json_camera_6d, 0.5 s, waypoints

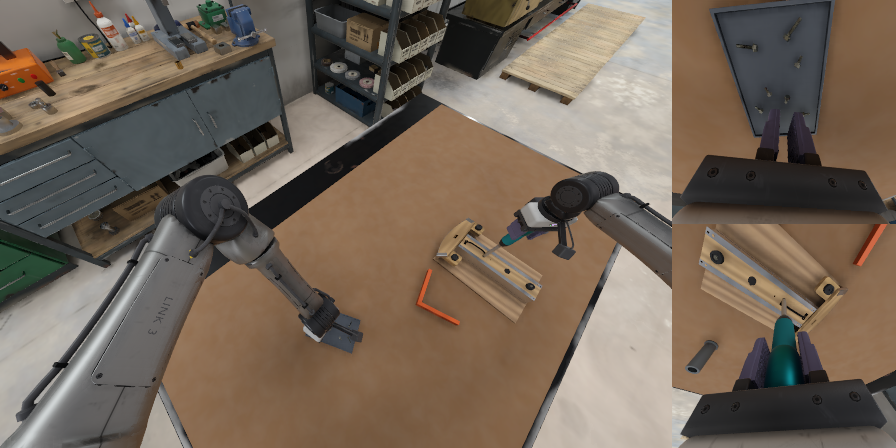R 502 21 609, 0 49 87, -100 0 -1, 34. L -38 297 670, 0 50 86, -56 72 -42, 14. Base. Head 0 60. Camera 766, 0 -50 -87
{"right": {"position": [0.502, 0.021, 0.609], "rotation": [0.005, 0.869, -0.495, -1.000, 0.003, -0.006], "gripper": 0.034}, "left": {"position": [-0.038, 0.297, 0.670], "rotation": [0.830, 0.481, -0.281, -0.557, 0.719, -0.416], "gripper": 0.014}, "base": [0.000, 0.000, 0.000], "head": [0.001, 1.046]}

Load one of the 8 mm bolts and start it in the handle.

{"right": {"position": [0.501, 0.025, 0.615], "rotation": [0.007, 0.870, -0.493, -1.000, 0.008, 0.000], "gripper": 0.000}, "left": {"position": [-0.039, 0.297, 0.670], "rotation": [0.831, 0.479, -0.282, -0.556, 0.719, -0.417], "gripper": 0.014}, "base": [0.000, 0.000, 0.000], "head": [0.002, 1.046]}
